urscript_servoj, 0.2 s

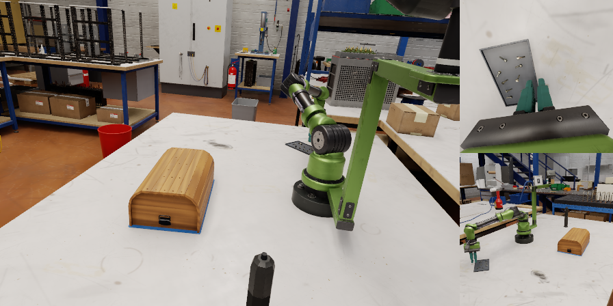R joints 61 67 -64 70 32 90 76, -16 -536 39, 0 1 -100, -69 -73 0, 11. Camera 163 890 493, 14 -92 -37, -98 -18 7
servoj([1.0576, 1.1762, -1.1109, 1.2291, 0.5665, 1.5653, 1.3180])
rq_move(224)

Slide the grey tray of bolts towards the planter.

servoj([1.0445, 1.2178, -1.1387, 1.2419, 0.6210, 1.5618, 1.2981])
